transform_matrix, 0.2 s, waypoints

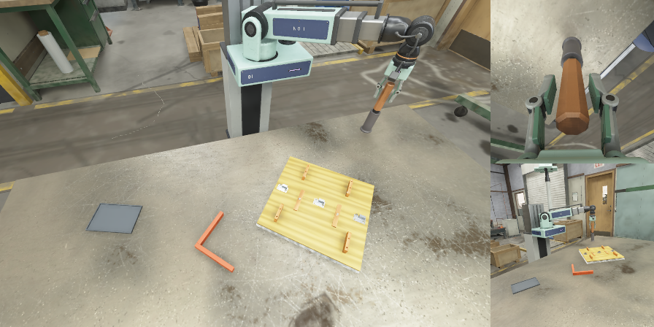R 451 374 172, 0 -1 -100, -78 -63 1, 43. Base. Camera 1029 -334 670, -61 16 -77, 26 96 -1
matrix: 0.630 -0.777 0.000 0.451 -0.777 -0.630 -0.009 0.374 0.007 0.006 -1.000 0.172; gripper: 0.043
base: 0.000 0.000 0.000

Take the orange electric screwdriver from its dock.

matrix: 0.632 -0.775 0.000 0.452 -0.775 -0.632 -0.006 0.375 0.004 0.003 -1.000 0.166
base: 0.000 0.001 0.000
